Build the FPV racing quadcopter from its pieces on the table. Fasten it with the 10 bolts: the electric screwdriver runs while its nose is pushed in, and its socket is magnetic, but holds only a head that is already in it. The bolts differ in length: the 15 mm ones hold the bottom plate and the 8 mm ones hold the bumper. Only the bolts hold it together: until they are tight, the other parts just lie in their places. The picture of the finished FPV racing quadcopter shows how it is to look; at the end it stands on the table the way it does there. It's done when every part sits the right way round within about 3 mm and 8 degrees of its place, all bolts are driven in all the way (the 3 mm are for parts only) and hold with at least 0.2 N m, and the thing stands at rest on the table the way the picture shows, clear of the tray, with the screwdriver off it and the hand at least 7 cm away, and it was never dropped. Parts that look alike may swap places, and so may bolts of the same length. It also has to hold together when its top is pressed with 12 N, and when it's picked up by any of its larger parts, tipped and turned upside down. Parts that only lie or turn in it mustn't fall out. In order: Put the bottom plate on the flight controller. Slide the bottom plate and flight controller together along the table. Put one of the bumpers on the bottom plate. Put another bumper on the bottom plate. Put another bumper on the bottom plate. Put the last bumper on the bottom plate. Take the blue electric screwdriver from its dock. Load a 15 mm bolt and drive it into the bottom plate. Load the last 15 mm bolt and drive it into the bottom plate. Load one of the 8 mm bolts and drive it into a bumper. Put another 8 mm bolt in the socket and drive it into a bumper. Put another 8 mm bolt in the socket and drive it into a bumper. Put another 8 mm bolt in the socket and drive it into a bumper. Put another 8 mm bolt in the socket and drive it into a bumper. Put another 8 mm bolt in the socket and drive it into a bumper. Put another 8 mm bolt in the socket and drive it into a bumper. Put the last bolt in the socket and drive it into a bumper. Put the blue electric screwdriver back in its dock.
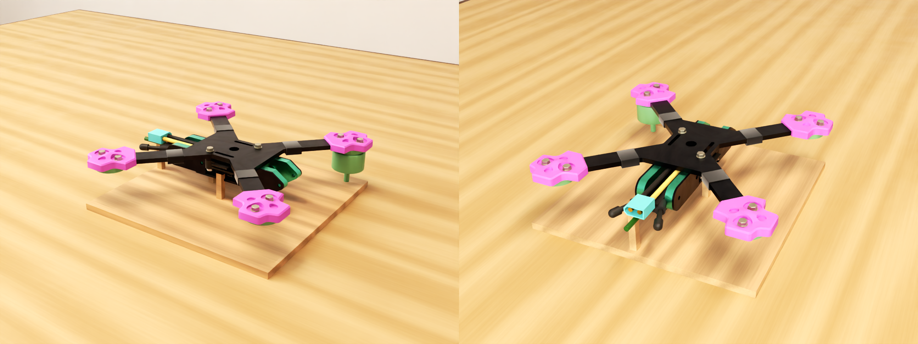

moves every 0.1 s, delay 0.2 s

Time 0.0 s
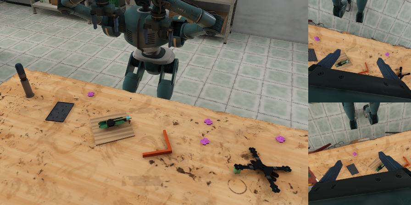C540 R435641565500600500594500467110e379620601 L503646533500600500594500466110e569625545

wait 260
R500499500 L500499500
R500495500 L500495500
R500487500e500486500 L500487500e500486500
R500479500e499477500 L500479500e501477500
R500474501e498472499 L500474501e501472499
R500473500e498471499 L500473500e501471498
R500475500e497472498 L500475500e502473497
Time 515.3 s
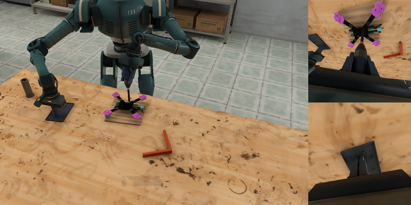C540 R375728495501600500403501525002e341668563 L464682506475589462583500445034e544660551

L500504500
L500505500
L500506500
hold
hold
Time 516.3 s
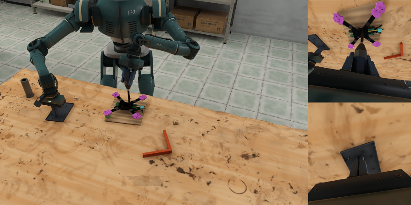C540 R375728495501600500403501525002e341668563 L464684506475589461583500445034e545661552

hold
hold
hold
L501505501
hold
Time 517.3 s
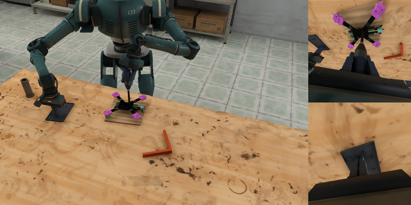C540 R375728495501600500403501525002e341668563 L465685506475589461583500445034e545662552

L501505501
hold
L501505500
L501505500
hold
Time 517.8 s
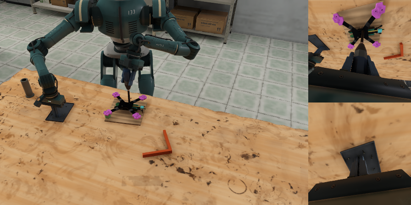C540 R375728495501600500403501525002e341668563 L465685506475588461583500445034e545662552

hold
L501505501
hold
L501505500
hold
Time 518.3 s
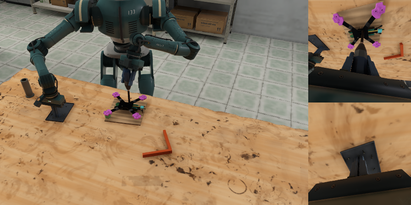C540 R375728496501600500403501525002e341668563 L465685506475588461583500445034e545662552

L501505500
hold
hold
L501505501
hold
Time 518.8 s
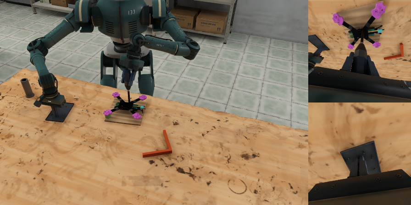C540 R375728496501600500403501525002e341668563 L465685506475589461583500445034e545662552

L501506500
hold
L501505500
hold
hold
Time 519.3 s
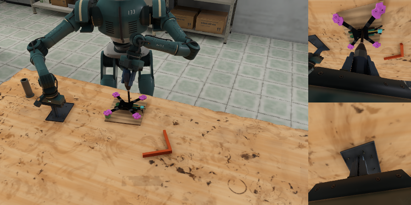C540 R375728496501600500403501525002e341668563 L465686506475589461583500445034e545662552

hold
hold
L501505501
hold
hold
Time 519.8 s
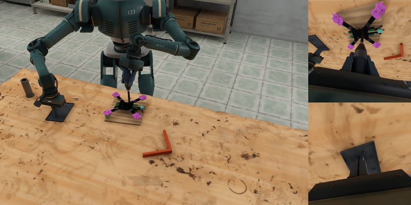C540 R375728496501600500403501525002e341668563 L465686506475589461583500445034e545662552

L501506500
hold
hold
hold
hold
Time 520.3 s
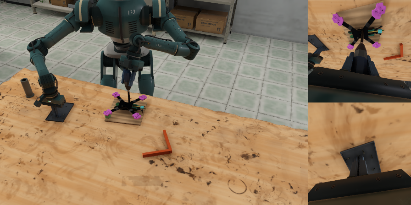C540 R375728496501600500403501525002e341668563 L465686506475589461584500445034e545662552

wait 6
Le474551507
hold
hold
hold
hold
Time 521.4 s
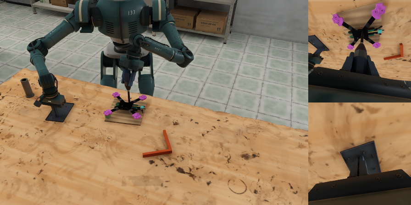C540 R375728496501600500403501524002e341668563 L465686506475589461584500446034e538674554

hold
hold
hold
hold
hold
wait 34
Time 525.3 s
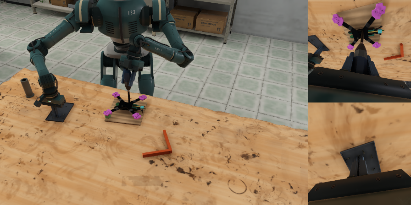C540 R375728496501600500403501525002e341668563 L465686506475589461583500445034e538674554

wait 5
R500498500 L500504500
R500493500 L500503500
R502485499498498498500 L498502501500500498500
R504474500493493495500 L495501503498500495500
R505466500489488491500 L489502506494500490500
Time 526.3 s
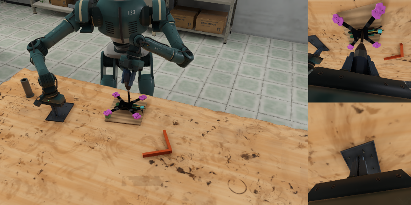C540 R375726496501600499403501524002e340667564 L465686506475589461583499445034e537674553

R506463500486485488500 L482505511490500484500e479485486
R507461500483483487500 L478506513487500480500e475474481
R508459501482482486500 L480506513488501482500e475469482
R508458502482482486500 L486502509491501487500e481471487
R509460502482482486500 L493494503e492474492
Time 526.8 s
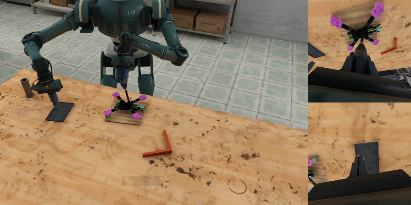C540 R378706496524594477403523495002e328661576 L456686511499585447579468448034e526663545

R511460504481481486500 L497479497502500503500e504469495
R512464508481482487500 L500463494507500510500e515462498
R515469512479484488500 L502452491509500513500e517466501
R519480517478485489500e489488531 L502450490510500514500
R520492519477487490500 L500456490509500514500e507486501
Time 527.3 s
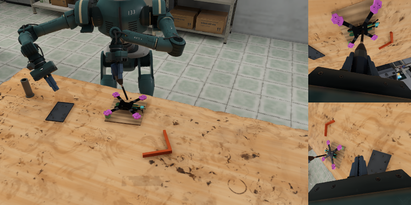C540 R384684499557572460420536452002e321653591 L453676511497585448580470447034e528646543

R519505519477489490500e492491526 L496461490508500512500
R516510516477491491500 L492464491506500510500
R511515511478493493500 L483477494503500506500
R509520508481495494500e501513508 L475490496502500503500
R508519505482496495500 L469495496501500502500
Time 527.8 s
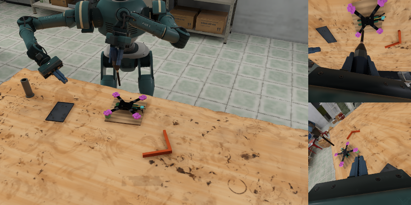C540 R393682508575543450437524426002e317649602 L452655506478590461583496445034e529640543

R510523504481496495500 L461496497
R513521500483497495500 L453499498
R518511494490498497500 L449499498
R520505490496499499500 L449499499
R516502491 L450498499
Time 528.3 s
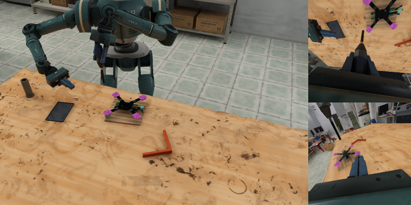C540 R399694510582516445444502417002e322669604 L430652504476590463583500444034e506635540

R511501494 L453500499
R505500497 L463503499
L474506499
L488505499
L497503499
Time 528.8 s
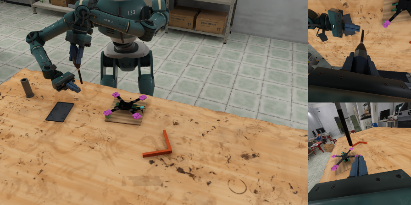C540 R405694506583515446445501417002e324672600 L405654503476590463583500444034e484632545

L501501499
L501501500
hold
hold
hold
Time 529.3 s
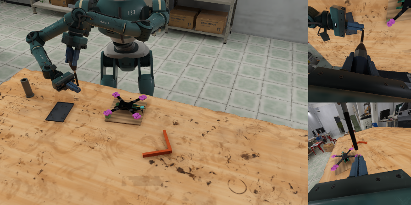C540 R405694506583515446445501417002e324672600 L404655503475589463583500444034e484633545

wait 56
L499501500
L498505500
L498507501
L500506501
L501504501
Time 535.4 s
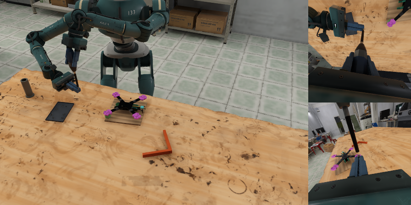C540 R405694506583515446445501417002e324672600 L403658503475590463583500444034e484634545

L501502500
L500502500
L500503500
L500503500
L500503500
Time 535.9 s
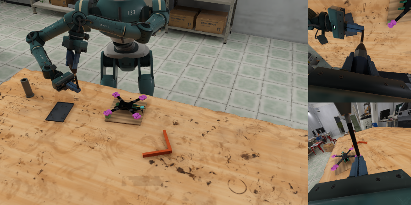C540 R405694506583515446445501417002e324672600 L403660503475589463583500444034e484635544

L500506500
L500509500
L500505500
L500498500
L500495501
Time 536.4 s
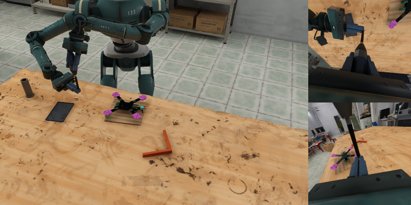C540 R405695506582516446445501417001e323672600 L403662503475589463583500445034e485637544

L500497501
hold
hold
hold
hold
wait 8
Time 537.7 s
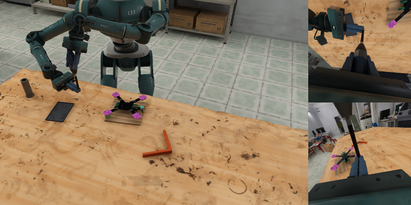C540 R405694506583515446445501416002e323672600 L403660503475589463583500444034e484636544

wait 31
R500500500500500500514
R500500500500500500508
hold
hold
hold
hold
L501497500
R498500502 L501491500
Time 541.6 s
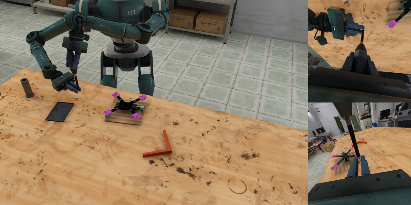C540 R405694506583515446445501416010e324672600 L403660503475589463583500444034e484636544

R494500505 L506487501e505491499
R487501509502500501500 L521493504
R481503512505501501500 L536503506
R482507510512503502500 L543509507
R485510507518505504500 L544509508
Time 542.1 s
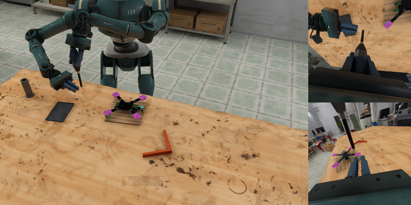C540 R400695510582518446444503417010e321667604 L412658504475589462583500444034e493636542

R488511504521506505500 L542510509e543512497
R490512503523507505500e496475493 L538510510
R490513503523508506500 L536510510e537511502
R490513503523509506500 L537510508
R491511502523510506500e500498494 L538507508
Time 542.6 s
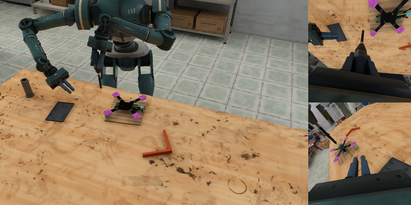C540 R393702513573546449434529431010e318652602 L434664509475589462583500444034e516644541

R491515503525512506500 L541509510e540512509
R488514503525515508500 L544508509
R487513504525517509500 L546508509
R487514505524518510503 L547510508500500500500
R487514504522519511503 L546509508
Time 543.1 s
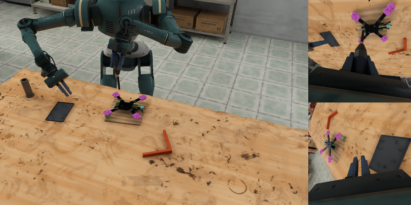C540 R388708514554576462416543466010e319653597 L457669514475589462583500444034e539650547

R487513504521520512496 L543510509
R487512504520520512500 L536511508
R487512505519521513500 L526513507
R487512505517521514500 L513516504
R488513505515520514500 L505516502
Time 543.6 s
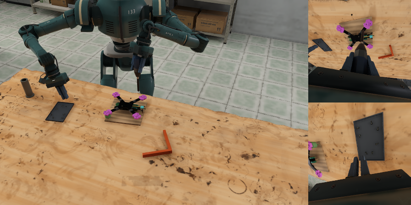C540 R381716516523596482405526515007e323659587 L478675518475589462583500444034e558655560

R489515504513518512500 L501510501
R492516504510514509500 L500503500
R497514503506507505500 L500500500
R500511501 L500500500
R500506500
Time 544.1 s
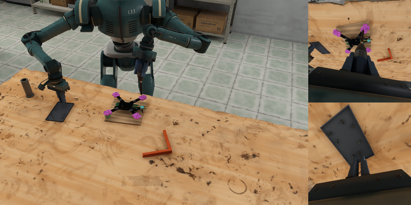C540 R376724518502600500411501545007e329664578 L480680519475589462583500444034e560658562

hold
hold
hold
L500499500
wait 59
R500503500
R499505500500501500500 L500500500
R499505500 L500500501
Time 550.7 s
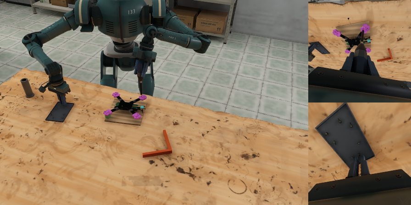C540 R376726518501600500410501545007e329665578 L480681519475589462583500444034e560658562

R499504500 L500501501
R500504500 L500501501
R500504500499500501492 L500502501
L500502501
L500502500
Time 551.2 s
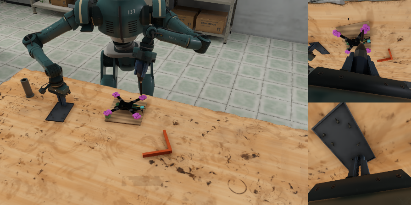C540 R376728517501600500411501545007e330666578 L480681519475589462583500444034e560659562

L500502499
L500502500
L500501500
L500500500
hold
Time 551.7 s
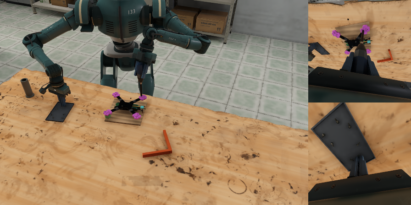C540 R375728518500600500411500545002e330666578 L480683519475589462583500444034e560659563

hold
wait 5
L500500500
L500501500
L500503500
L500504500
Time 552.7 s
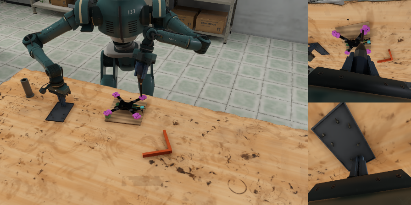C540 R375728518500600499411500545002e330666578 L480684519475589462583500444034e560660563

L500505500
L500506500
L500504500
hold
hold
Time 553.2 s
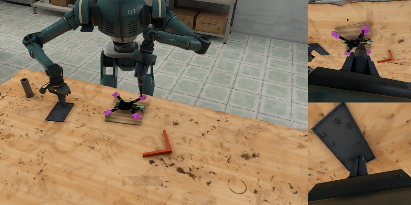C540 R375728518500600499411501545002e330666578 L480685519475589462583500444034e560660563

L500504500
hold
L500504500
hold
L500505500
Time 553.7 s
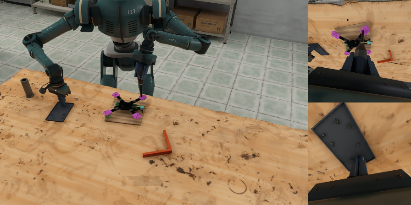C540 R375728518500600499411501545002e330666578 L480685519475589462583500444034e560660563

hold
hold
L501504501
hold
hold
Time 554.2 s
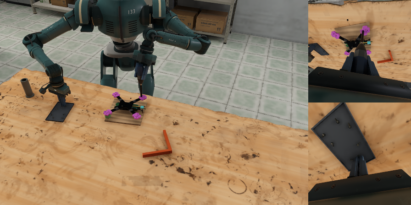C540 R375728518500600499411501545002e330666578 L480685519475589462583500444034e561660564

L500504500
L500505500
hold
hold
hold
